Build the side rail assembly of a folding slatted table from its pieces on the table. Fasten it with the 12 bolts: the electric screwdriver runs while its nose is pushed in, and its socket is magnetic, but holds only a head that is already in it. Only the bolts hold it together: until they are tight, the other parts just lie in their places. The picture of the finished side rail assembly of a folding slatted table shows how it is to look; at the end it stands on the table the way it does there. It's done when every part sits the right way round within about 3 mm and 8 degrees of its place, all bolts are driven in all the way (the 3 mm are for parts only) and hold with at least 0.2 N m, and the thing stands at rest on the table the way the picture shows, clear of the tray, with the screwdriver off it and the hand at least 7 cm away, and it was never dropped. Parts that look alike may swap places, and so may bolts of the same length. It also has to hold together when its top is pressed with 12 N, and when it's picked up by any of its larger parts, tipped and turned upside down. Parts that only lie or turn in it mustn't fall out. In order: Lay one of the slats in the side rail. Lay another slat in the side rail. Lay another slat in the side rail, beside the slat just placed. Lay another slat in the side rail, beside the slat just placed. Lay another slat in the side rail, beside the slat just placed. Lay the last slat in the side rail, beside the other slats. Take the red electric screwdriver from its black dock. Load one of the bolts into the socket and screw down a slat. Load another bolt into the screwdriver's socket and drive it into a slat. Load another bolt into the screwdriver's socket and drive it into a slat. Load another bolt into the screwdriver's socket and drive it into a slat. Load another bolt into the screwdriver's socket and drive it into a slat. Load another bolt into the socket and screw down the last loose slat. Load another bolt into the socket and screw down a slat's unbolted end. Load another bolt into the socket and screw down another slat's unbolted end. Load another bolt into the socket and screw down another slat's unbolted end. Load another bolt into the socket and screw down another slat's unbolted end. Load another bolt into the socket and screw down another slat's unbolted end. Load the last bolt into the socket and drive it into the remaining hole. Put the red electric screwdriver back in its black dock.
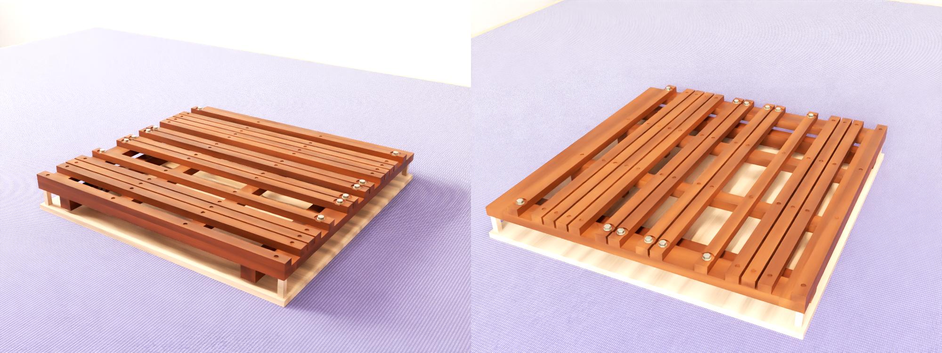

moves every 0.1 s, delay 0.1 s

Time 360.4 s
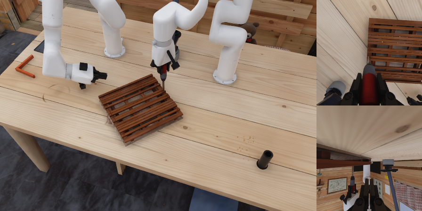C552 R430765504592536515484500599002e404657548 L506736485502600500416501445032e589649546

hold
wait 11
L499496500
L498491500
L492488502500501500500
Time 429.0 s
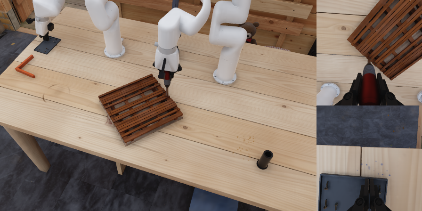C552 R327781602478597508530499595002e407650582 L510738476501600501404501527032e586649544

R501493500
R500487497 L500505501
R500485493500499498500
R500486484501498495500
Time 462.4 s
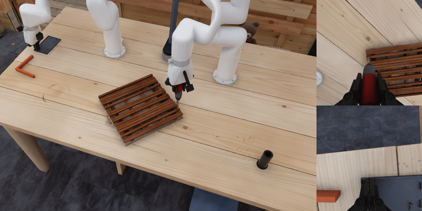C552 R318781581482598510543499590002e402652577 L522738456500600498407500463032e584647539

hold
hold
hold
L501504501
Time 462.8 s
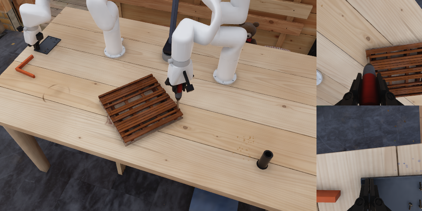C552 R318781581482598510543499590002e402652577 L522738456501600498407500463032e584647539

hold
L500504501
R500498500 L500504501
R501493500 L500505501
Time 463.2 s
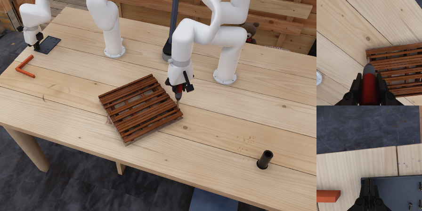C552 R318781581482598510543499590002e402652577 L522738456501600498407500463032e584647539

R501488499
R502485495500499498500
R505485488501498495500
R507487478501497492500
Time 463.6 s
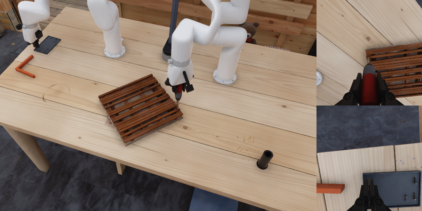C552 R319776580483598510542498591002e406651577 L522738456501600498407500463032e584647539

R511489468501496489500 L501505500
R515490464501495486500
R517488461501495485500
R521489461501495484500
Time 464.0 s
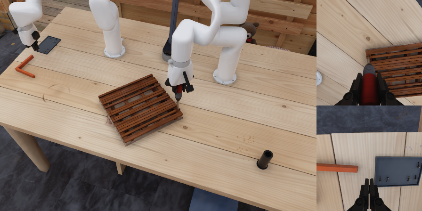C552 R324771567499599511535490593002e409649574 L522738456500600498407500463032e584647538

R524490461501494484500
R527491464500494484500
R529491464500495484500e493503497 L500505501
R530494465500495484500
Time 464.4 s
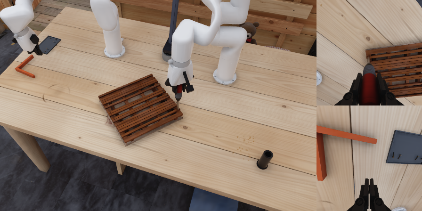C552 R335767551520597513524483595002e408650571 L522738456500600498407500463032e584647538

R532496465499495483500
R536496466498495483500
R538496470498495484500
R541497470498495484500
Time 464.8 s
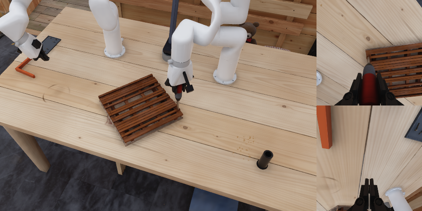C552 R349764536541590513513480597002e405651569 L522739456501600498407500463032e584647538

R543498471498496484500
R544498474498496484500
R548498475497496483500 L501505501
R550499476497496483500
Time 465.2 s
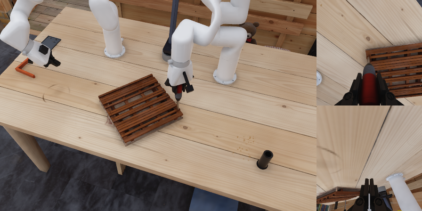C552 R368763524559579515501481598002e403653566 L522739456501600498407500463032e584647538

R550499477497496484500
R552500479496497485500
R551501481496498485500
R550502482496498485500
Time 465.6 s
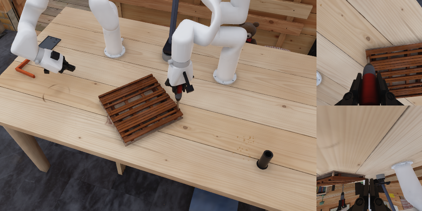C552 R390763515575565515492486599002e401654563 L522739456500600498407500463032e584647538

R552503483497497486500 L500505500
R553503485496498487500
R551503486496499487500
R551504489496499487500e490507495
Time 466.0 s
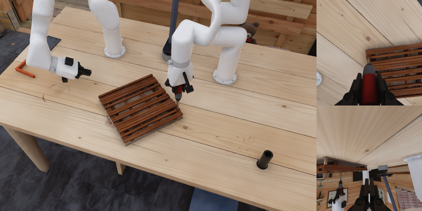C552 R412764508586549515486494599002e399656560 L522739456501600498407500463032e584647538

R546504491497499489500 L501504501
R533503493498500493500
R518501495498500496500
R508500498 L500505501
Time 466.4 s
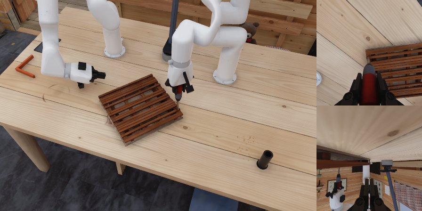C552 R429765504592537515484499599002e395659557 L522739456500600498407500463032e584647538

hold
hold
hold
hold
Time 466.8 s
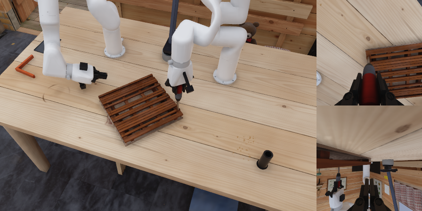C552 R431765504592536515484500599002e395659557 L522739456501600498407500463032e584647538

L501502500500498501500
L501499500500497501500
L500497500500496500500
L500496501500497500500
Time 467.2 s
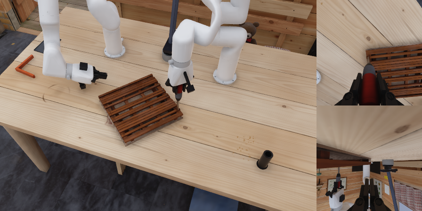C552 R430765504592536515484500599002e395659557 L522738456500600498408499461032e584647539

L500494501
L500492500
L500493500
L500497500
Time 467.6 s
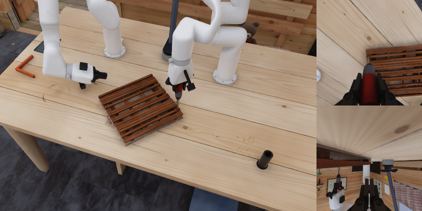C552 R430765504592536515484500599002e395659557 L522737456500600498409499459032e584647540

L500498500
hold
hold
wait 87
L499495500
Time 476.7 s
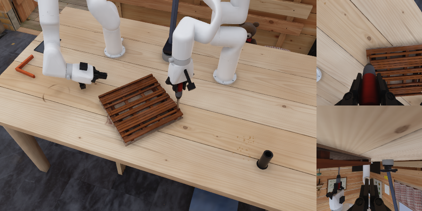C552 R430765504592536515484500599002e395659557 L523736456500600498409499459032e584647540

L498489501
L491488504500501500500
L483493509500502500500
L472495516500504500500
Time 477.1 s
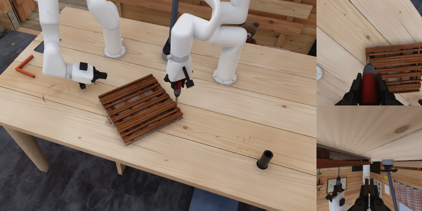C552 R430765504592536515484500599002e395659557 L520733457500600498408499460032e585648540

L463493520500505500500
L457491524500506500500
L457491524500506500500
L456491524500507501500
